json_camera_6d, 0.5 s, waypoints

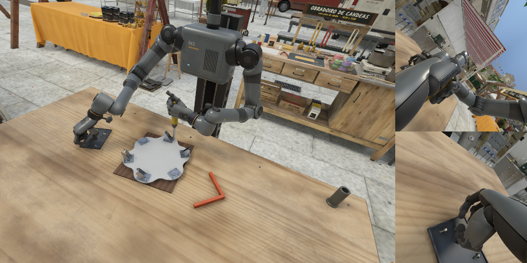R -525 54 910, -13 78 61, -81 27 -52, 3, tips 17 33 108, 25 60 109, 6 44 75, -13 41 67. L -121 -163 911, -40 -71 58, 86 -8 50, 0, tips 70 -93 79, 24 -40 73, 6 -39 71, -13 -35 67. Camera 690, 11 -77 -63
{"right": {"position": [-0.525, 0.054, 0.910], "rotation": [0.567, 0.566, -0.598, -0.813, 0.268, -0.517], "gripper": 0.003, "thumb": [0.017, 0.033, 0.108], "index": [0.025, 0.060, 0.109], "middle": [0.006, 0.044, 0.075], "ring": [-0.013, 0.041, 0.067]}, "left": {"position": [-0.121, -0.163, 0.911], "rotation": [0.312, -0.697, -0.646, 0.863, -0.076, 0.500], "gripper": 0.000, "thumb": [0.070, -0.093, 0.079], "index": [0.024, -0.040, 0.073], "middle": [0.006, -0.039, 0.071], "ring": [-0.013, -0.035, 0.067]}}

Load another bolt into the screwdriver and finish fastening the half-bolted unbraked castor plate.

{"right": {"position": [-0.527, 0.038, 0.900], "rotation": [0.567, 0.567, -0.598, -0.813, 0.268, -0.516], "gripper": 0.003, "thumb": [0.017, 0.033, 0.108], "index": [0.026, 0.060, 0.109], "middle": [0.006, 0.044, 0.075], "ring": [-0.013, 0.041, 0.066]}, "left": {"position": [-0.122, -0.158, 0.912], "rotation": [0.312, -0.686, -0.657, 0.863, -0.084, 0.498], "gripper": 0.000, "thumb": [0.067, -0.095, 0.079], "index": [0.024, -0.041, 0.069], "middle": [0.006, -0.041, 0.066], "ring": [-0.013, -0.037, 0.062]}}
